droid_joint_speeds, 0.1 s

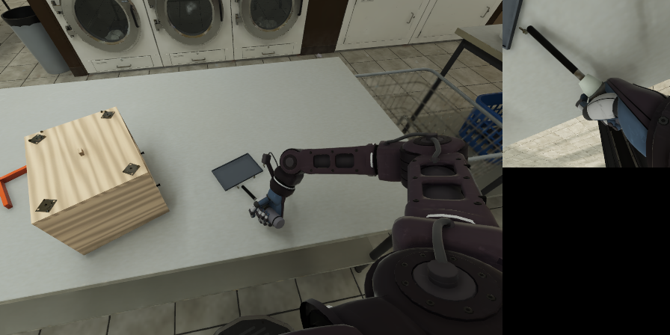R joints 54 61 -89 95 111 -56 110, 379 -157 57, -10 95 -30, -21 -31 -93, 0, tips 29 53 86, 16 30 59, 5 29 59, -8 25 55, -18 25 53. Torso joints 689. Base. Head -26 51. Camera 119 -36 643, 56 -27 -78, -44 -90 0

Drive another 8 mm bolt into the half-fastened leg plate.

[0.12, -0.04, -0.10, 0.07, -0.32, -0.11, 0.14, 1.00, 0.000, 0.000, 0.000, 0.000, 0.000, 0.000, 0.000, 0.000, 0.000, 0.000, 0.000, 0.000, 0.000, 0.000, 0.000, 0.000, 0.000, 0.000, 0.00, 0.00, 0.00]
